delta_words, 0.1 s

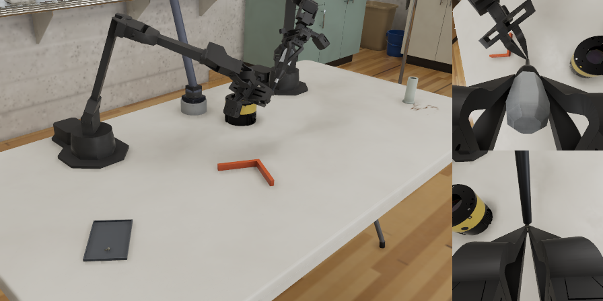R 130 569 1458, 47 74 49, 73 -1 -68, 2. L 199 449 1535, -39 81 -44, -27 36 89, 33. Camera 703, 1 45 89, 100 -2 0

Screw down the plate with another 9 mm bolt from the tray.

R away 1 tipaway 0 close 2 L right 0 close 4
